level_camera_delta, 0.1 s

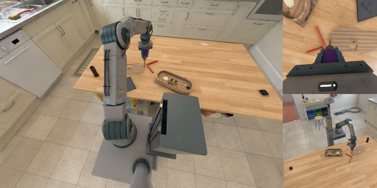R 29 521 716, 0 100 0, -98 0 -21, 34. Base. Head -80 58. Camera 668, 0 85 53, 100 0 0

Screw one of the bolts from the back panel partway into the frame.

R500489500500500500490 B500500500 E501500
